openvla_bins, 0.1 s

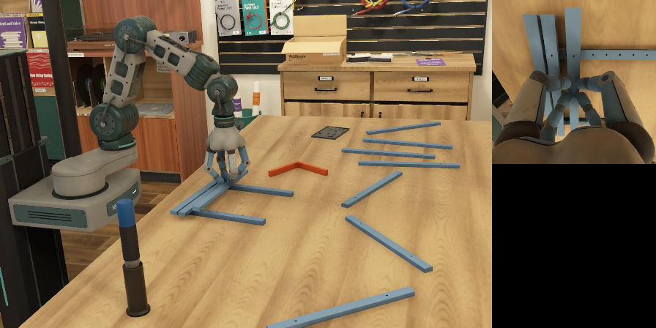R -52 42 1695, 4 95 32, 34 29 -89, 22, tips 0 -21 155, 20 0 155, 0 20 155, -20 0 155. Base. Camera 1400, -5 -94 -32

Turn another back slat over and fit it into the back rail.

127 129 128 129 128 130 12 128 128 128 128 128 128 128 128 128 128 128 128 128 128 128
